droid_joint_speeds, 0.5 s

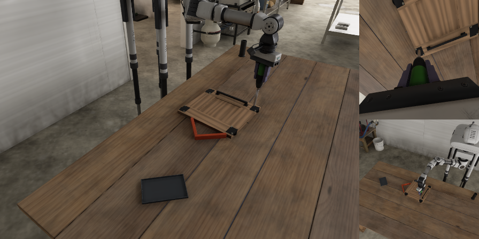R joints 62 108 -102 61 -68 89 102, 788 -342 186, 0 1 -100, -97 26 0, 32. Torso joints 581. Base. Camera 1024 -1329 672, -44 67 -60, 83 56 0

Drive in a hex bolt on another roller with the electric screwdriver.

[-0.09, -0.07, -0.04, -0.15, -0.04, -0.02, -0.06, 1.00, 0.000, 0.000, 0.000, 0.000]
